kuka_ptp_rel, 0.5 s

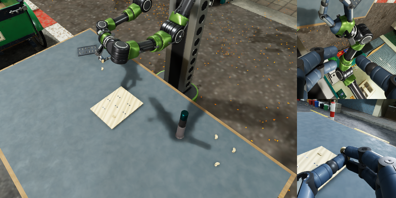R joints 1 -2 91 73 -77 -5, 583 -43 202, 80 58 -14, 60 -75 28, 0, tips 0 -7 144, 12 6 146, -12 6 146. L joints 1 32 76 92 -101 137, 573 30 360, -43 -69 -58, 27 -71 65, 26, tips 0 22 145, 12 -21 147, -12 -21 147. Torso joints 695. Base. Camera 1043 808 992, -43 -45 -78, -72 70 0

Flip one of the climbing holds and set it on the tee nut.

R: PTP_REL {A1 -0.70, A2 1.43, A3 -2.11, A4 7.92, A5 -1.00, A6 -24.77}
R: GRIP(0.4)
L: GRIP(26.2)
